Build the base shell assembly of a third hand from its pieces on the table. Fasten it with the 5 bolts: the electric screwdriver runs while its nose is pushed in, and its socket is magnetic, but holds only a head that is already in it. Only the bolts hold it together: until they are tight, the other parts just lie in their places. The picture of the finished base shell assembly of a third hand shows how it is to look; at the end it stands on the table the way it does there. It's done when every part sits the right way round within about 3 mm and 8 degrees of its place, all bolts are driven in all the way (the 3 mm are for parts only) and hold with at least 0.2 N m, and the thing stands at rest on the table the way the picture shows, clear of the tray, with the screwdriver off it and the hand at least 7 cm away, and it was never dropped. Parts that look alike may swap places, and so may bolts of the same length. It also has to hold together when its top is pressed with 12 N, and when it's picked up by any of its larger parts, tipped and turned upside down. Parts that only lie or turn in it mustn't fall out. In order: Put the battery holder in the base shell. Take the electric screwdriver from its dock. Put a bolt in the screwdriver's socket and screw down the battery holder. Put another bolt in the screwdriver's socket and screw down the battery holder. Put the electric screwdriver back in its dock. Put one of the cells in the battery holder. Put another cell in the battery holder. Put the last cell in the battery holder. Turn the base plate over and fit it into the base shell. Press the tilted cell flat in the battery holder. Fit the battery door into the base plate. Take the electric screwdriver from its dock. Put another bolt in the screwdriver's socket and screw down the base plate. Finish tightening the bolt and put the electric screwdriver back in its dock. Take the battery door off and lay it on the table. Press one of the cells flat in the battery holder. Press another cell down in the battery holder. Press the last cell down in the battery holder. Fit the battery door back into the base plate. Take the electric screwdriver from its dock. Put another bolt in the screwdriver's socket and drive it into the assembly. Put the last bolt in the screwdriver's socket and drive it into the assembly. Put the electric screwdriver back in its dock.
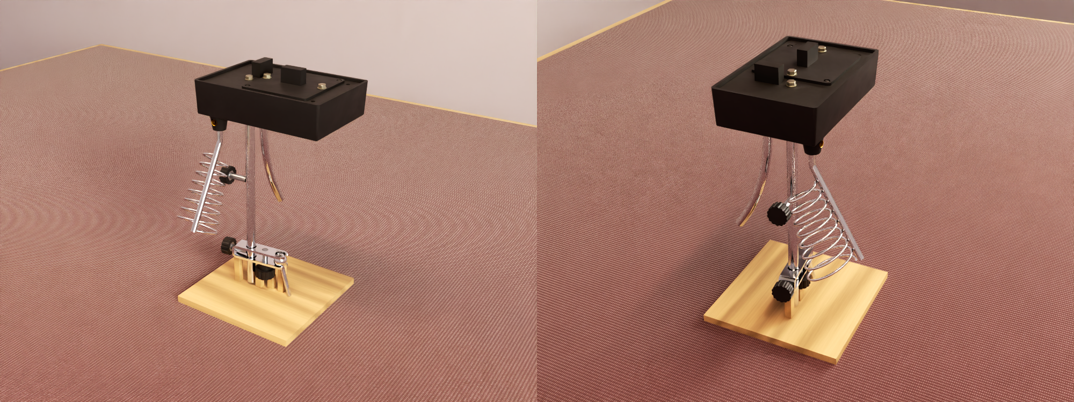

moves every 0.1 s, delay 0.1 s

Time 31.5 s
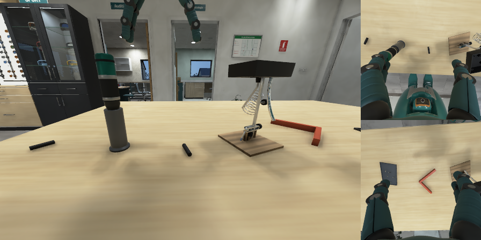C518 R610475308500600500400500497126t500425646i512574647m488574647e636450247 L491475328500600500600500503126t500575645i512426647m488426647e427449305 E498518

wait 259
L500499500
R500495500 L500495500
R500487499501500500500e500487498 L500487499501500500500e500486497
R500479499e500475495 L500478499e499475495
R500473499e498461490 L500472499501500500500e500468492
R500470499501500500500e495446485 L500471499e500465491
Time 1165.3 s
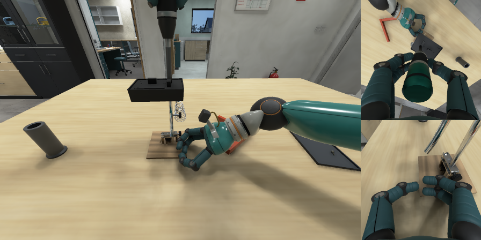C535 R500567307417556501500498600006t500488629i512511631m488510628e602518258 L494487320501600500413501450027t500521644i512478646m488477646e427445290 E500535

hold
hold
hold
Lm500509497
hold
hold
hold
hold
Lt500490497i500506499
hold
L500502503t500482493i500513496m500515495
Lt500475488i500519493m500521492
Rm500524513 L499502502
Lt500475488i500520493m500523492
hold
hold
Li500520493
hold
hold
hold
hold
hold
Lm500522492
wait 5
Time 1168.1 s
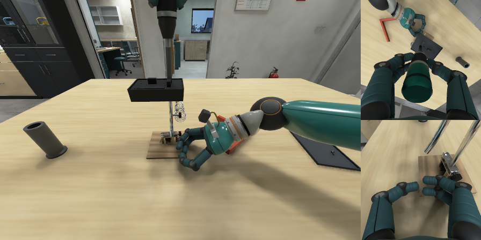C535 R500567307417556501500498600006t500488629i512511631m488510628e602518258 L494487320501600500413501450025t500520644i512478646m488478646e427445290 E500535

hold
hold
hold
hold
hold
hold
hold
hold
hold
hold
hold
hold
hold
hold
hold
hold
hold
hold
hold
Lt500476489
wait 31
L500503503
L500505503e500498499
L499506503
L498506502
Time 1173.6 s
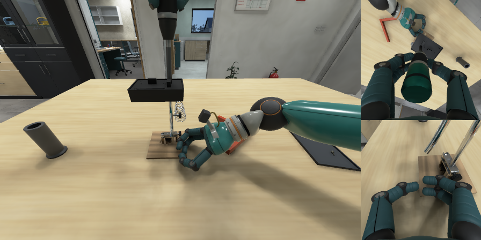C535 R500567307417556501500498600006t500488629i512511631m488510628e602519258 L494487320501600500413501450025t500520644i512479646m488478646e427445290 E500535

hold
L499503503
L500501502
L500501502i500522492m500519493
L499501502
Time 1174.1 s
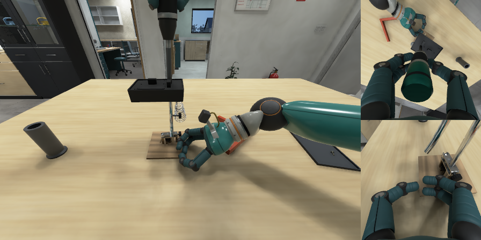C535 R499567307417556501500498600006t500488629i512511631m488510628e601519257 L494487320501600500414501450024t500520644i512478646m488479645e427444290 E500535

L499501502
hold
hold
hold
Li500521492
hold
hold
hold
hold
hold
hold
hold
hold
hold
hold
hold
hold
hold
hold
hold
Lm500519494
Rm500523513
hold
hold
hold
hold
hold
Lt500477489
hold
Lm500518494
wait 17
L499499502
L499495502
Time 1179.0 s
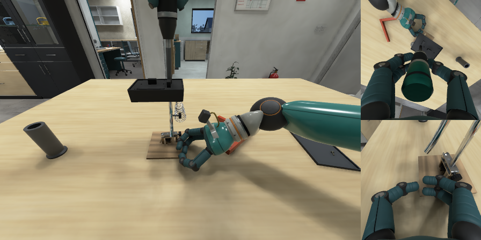C535 R499567307417556501500498600006t500488629i512511631m488510628e601519257 L494487320501600500413501450025t500520644i512478646m488479646e427444290 E500535

L499489503
L499483503
L500482502
L500483502e503487497
L500489502
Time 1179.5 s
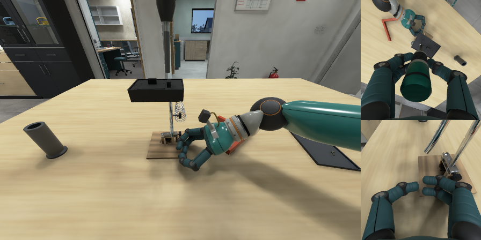C535 R499567307417556501500498600006t500488629i512511631m488509628e601518257 L494479320501600500413500450025t500520644i512478646m488479646e428441289 E500535

Rm500524513 L499496502
hold
hold
L500500503t500477490
hold
hold
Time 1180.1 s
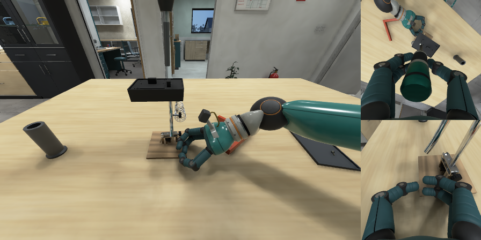C535 R499567307417556501500498600006t500488629i512511631m488509628e602518258 L494477320501600500413500450025t500520644i512478646m488479646e429438289 E500535

hold
hold
hold
hold
hold
hold
hold
hold
hold
hold
hold
hold
hold
hold
hold
hold
hold
hold
hold
hold
hold
hold
hold
hold
hold
hold
hold
hold
hold
Rm500525513
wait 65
R499512498 L494498502
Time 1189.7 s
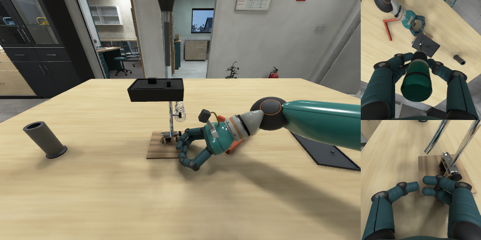C535 R499567307417556501500498600006t500488629i512511631m488509628e602518258 L494477320501600500413500450025t500520644i512478646m488479646e429438289 E500535

R499505496 L486493501
R505497497 L473492499e476488490
R517493499 L460495497e463487485
R532489500m500511504 L452497496
R543487499499499500500m500489495 L450501495t500478490
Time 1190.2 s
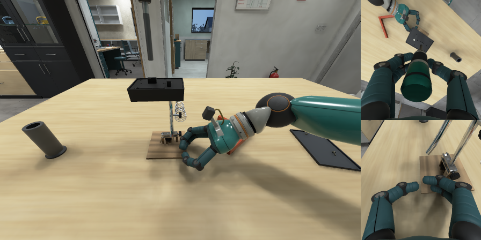C535 R502565305418557500499500600014t500488629i512511631m488527639e605516256 L486475319500600500413500450025t500520644i512478646m488479646e419434284 E500535

R545481500501497496500m500480492 L451500494500500499500e458502480
R541475499502494490500m500481491 L450500495
R536468500504492484500 L449500495
R532466501504491481500m500495497 L448504495
R530464502504490480500 L450507496499499500500
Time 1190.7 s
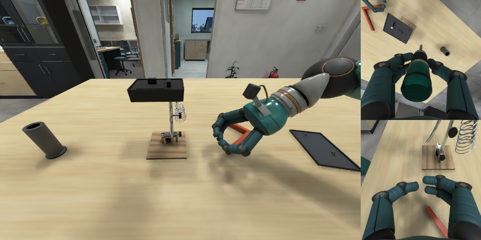C535 R526552306426568496492496600008t500488629i512511631m488513632e619502253 L455474316502600501413502450025t500520644i512478646m488479646e396436274 E500535

R530464501504489480500 L452511496
R532464500505490480500 L454516496499500500500e473506474
R532463501505490480500 L455521496
R532463501504490480500 L457525496
R532463500504490479500e499464507 L458527496
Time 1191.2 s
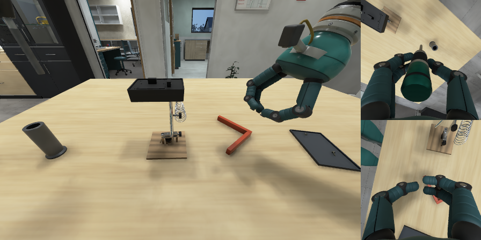C535 R542534306454589493474494596007t500488629i512511631m488511631e623480259 L431480314502600500414502450025t500520644i512478646m488479646e380440259 E500535

R532463500504490480500 L461529497
R531463500504490480500 L464531497500500499500
R527470500504491483500 L473532499
R520476501503493487500 L487528500
R512486501501496491500 L497519500
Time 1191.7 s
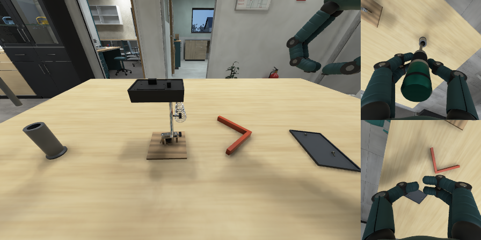C535 R561512306494600497454499589007t500488629i512511631m488511631e623463261 L409498312503600500414503450024t500520644i512478646m488479646e371446248 E500535

R504495500 L500507500
Lm500517494
R500501500
hold
hold
hold
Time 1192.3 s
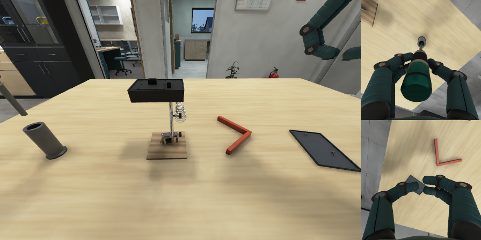C535 R565508306502600498451502587007t500488629i512511631m488511631e622461262 L408503312503600500414502450025t500520644i512478646m488479646e370447247 E500535

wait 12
L500501500
L500508499
L500515498
L500517499499499501500
L500515500
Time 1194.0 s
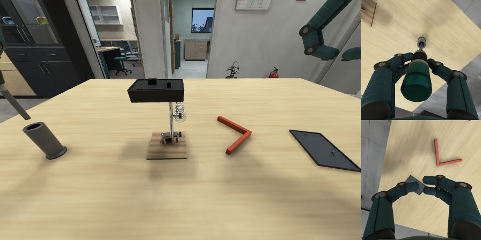C535 R565508306502600498451502587007t500488629i512511631m488511631e622461262 L408506312503600499414502450025t500520644i512478646m488479646e370448247 E500535

L500515501500500500500
L500518500
L500523500
L500528500
L501528500
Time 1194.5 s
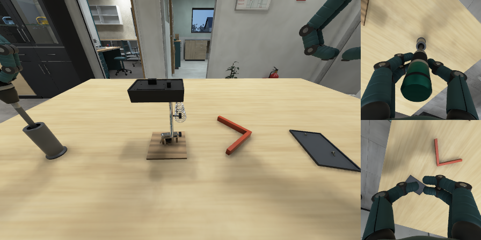C535 R565508306502600498451502587007t500488629i512511631m488511631e622461262 L408517312502600499414502449024t500520644i512478646m488479646e370452248 E500535

L501526500
L500522500
L499517500
L499508500
hold
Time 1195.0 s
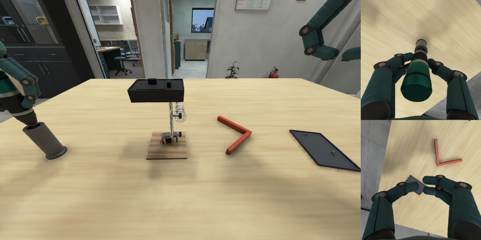C535 R565508306502600498451502587007t500488629i512511631m488511631e622461262 L408531312502600499414501449024t500520644i512478646m488479646e370457250 E500535

hold
hold
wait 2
L500501500
L501503499
L501504499
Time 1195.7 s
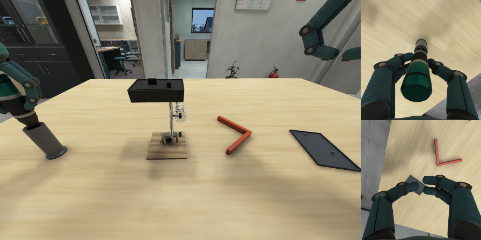C535 R565508306502600498451502587007t500488629i512511631m488511631e622461262 L408532312503600499414502449024t500520644i512478646m488479646e370457250 E500535

L501504499
L500504500
L500504500
L500504500
L501505501
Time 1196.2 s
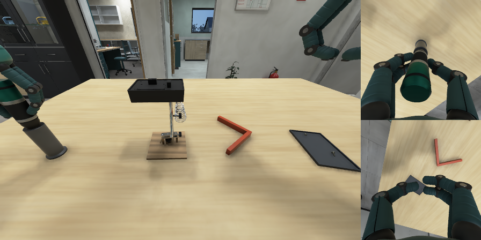C535 R565508306502600498451502587007t500488629i512511631m488511631e622461262 L408534312502600499414501449024t500520644i512478646m488479646e370458250 E500535

L500499500
hold
hold
hold
hold
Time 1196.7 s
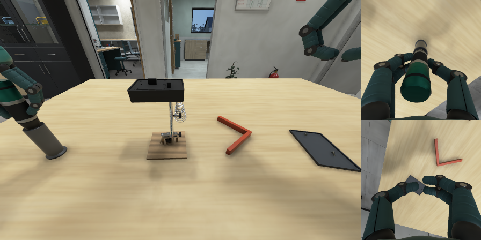C535 R565508306502600498451502587007t500488629i512511631m488511631e622461262 L408534312502600499414501449024t500520644i512478646m488479646e370458250 E500535

hold
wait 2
L501500501t500488496i500511497m500509497
Lt500500499i500501500m500501500
Lt500501500i500499500m500498500
Lt500502500i500497500m500497500
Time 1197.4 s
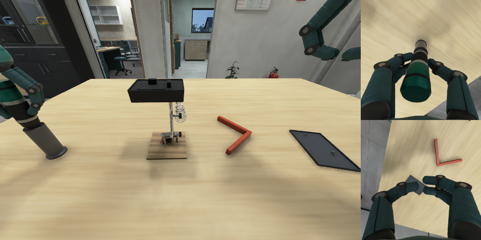C535 R565508306502600498451502587007t500488629i512511631m488511631e622461262 L408535312502600499414501449026t500521644i512478646m488479646e370459250 E500535

Lt500503500i500496500m500496500
Lt500508500i500492500m500491500
Lt500517501i500487500m500486500
Lt500514501
Lt500509501
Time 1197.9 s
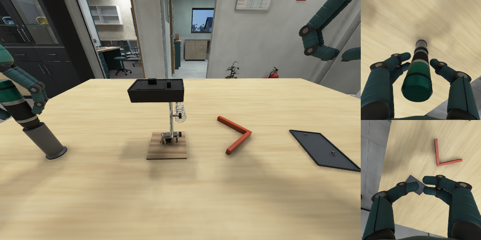C535 R565508306502600498451502587007t500488629i512511631m488511631e622461262 L408534312503600499414502449043t500530645i512470647m488470646e370459250 E500535

hold
hold
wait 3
L500495500
L500486500
L500476500
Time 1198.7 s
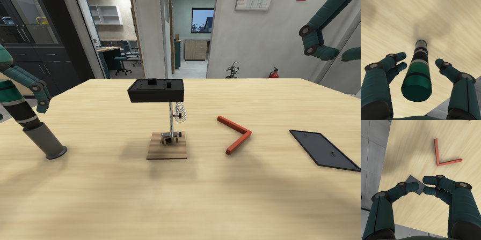C535 R565508306502600498451502587007t500488629i512511631m488511631e622461262 L408534312502600499414502449060t500539646i512463646m488463646e370458250 E500535

L499469500
L499465500
L500464501
L499464501
L499464501
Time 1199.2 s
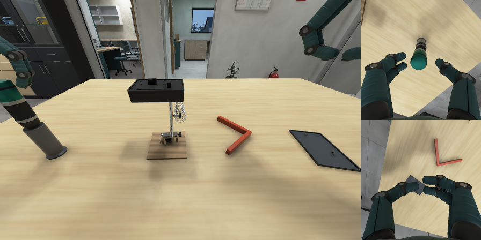C535 R565508306502600498451502587007t500488629i512511631m488511631e622461262 L408517312503600499414502449060t500539646i512463646m488463646e369453248 E500535

L500468500
L500474499
L500483499
hold
hold
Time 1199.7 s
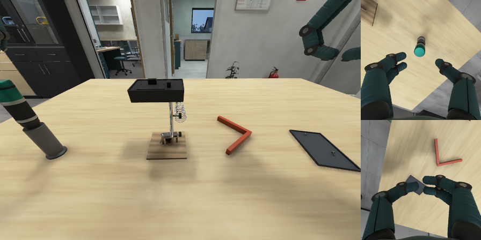C535 R565508306502600498451502587007t500488629i512511631m488511631e622461262 L408502312503600499414502449060t500539646i512462646m488463646e370448247 E500535

hold
hold
L500500500
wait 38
Rt500498502i500501502m500501502
Rt500487511i500513510m500513510
Rt500465519i500536518m500536518
Rt500446515i500549515m500549515
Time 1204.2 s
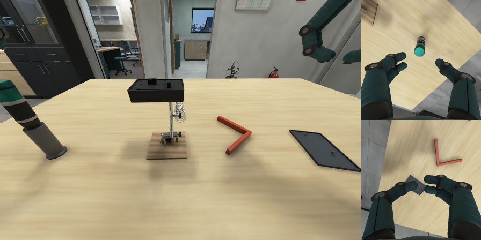C535 R565508306502600498451502587020t500481636i512518637m488518637e622461262 L408501312503600499414502449060t500539646i512462646m488463646e370448248 E500535

Rt500452505i500546506m500545506
Rt500469497i500528499m500528499
Rt500486497i500517497m500517497
hold
hold
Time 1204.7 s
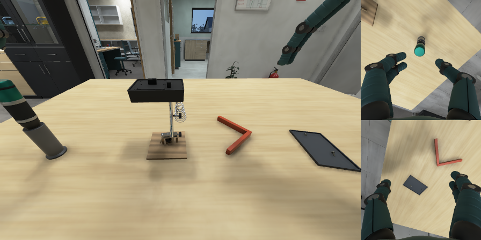C535 R565508306502600498451502587126t500426646i512571647m488571647e622461262 L408501312503600499414502449060t500539646i512462646m488463646e370448248 E500535

hold
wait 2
R496497501t500508500i500492500m500492500
R489491502500499500500t500512500i500488500m500489500
R478490505m500489499
R465495508500498500500t500508499i500490499m500490499
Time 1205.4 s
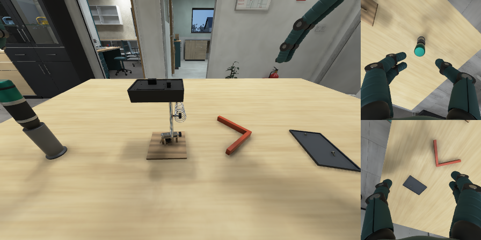C535 R563507307502600498451502587123t500429647i512569647m488569647e621460264 L408501312502600499414502449060t500539646i512462646m488463646e370448248 E500535

R457498511500497500500t500506499i500489499m500489499
R455499512500497500500t500506500i500489500m500488500
R454499512501497500500t500506500i500488500m500487500e465491525
R453499513501496501500t500507499i500487500m500487500
R453498512501496501500t500508500i500488500m500488500
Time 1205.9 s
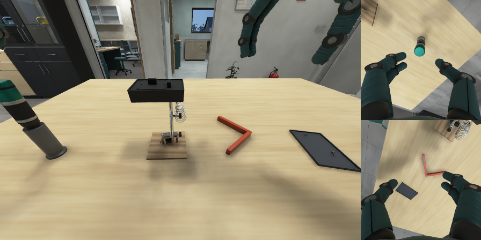C535 R540505313502600498446502584091t500443646i512550647m488550646e604460279 L408501312502600499414501449060t500539646i512462646m488463646e370448247 E500535

R452501511500497500500t500508500i500495500m500495500e458498520
R452500512501497500500t500509500i500496500m500496500
R452500511501497501500t500509500
R453501510500497501500t500499500i500499500m500499500
R455501510500497501500t500505500i500492500m500493500
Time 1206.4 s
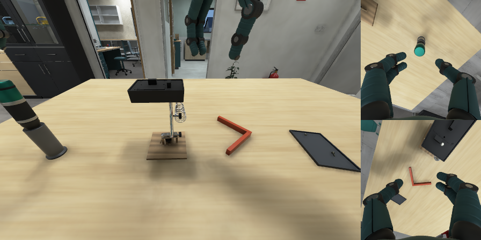C535 R514505319501600499441502581068t500455646i512540646m488539646e580459289 L408502312502600499414502449060t500539646i512462646m488463646e370448248 E500535

R461501509501497500500t500515498i500486498m500486498
R470501507501498500500t500525496i500480497m500480497
R482500505t500501500i500504500m500504500
R493500502501499501500
Ri500513502
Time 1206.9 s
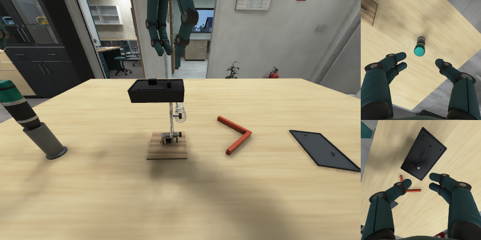C535 R495505324501600499438502578035t500472644i512525645m488525645e561459292 L408502312502600499414502449060t500539646i512462646m488463646e370448248 E500535

hold
hold
hold
hold
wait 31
R497502499t500508500i500492500m500493501
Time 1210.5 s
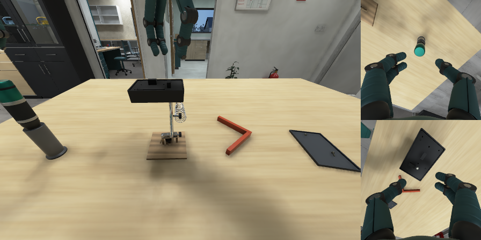C535 R495505324501600500437501578060t500461645i512537647m488537646e561459292 L408502312503600499414502449060t500539646i512462646m488463646e370448247 E500535

R491505496t500512500i500488500m500488501
R485509492t500512500i500488500m500488500
R480512489500499500500t500512500i500487500m500488500
R478513487t500512500i500488500m500488500
R482511489500499500500t500506499i500495499m500495499e488502500
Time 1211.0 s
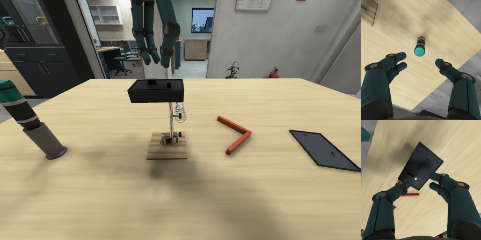C535 R489509321501600500436501577035t500473646i512525647m488525647e557461292 L408502312502600499414502449060t500539646i512462646m488463646e370448247 E500535

R488507492t500516494i500488496m500487496
Rt500524489i500481492m500480492
Ri500482493
Rt500511496i500489497m500489497
Rt500485507i500511505m500511505
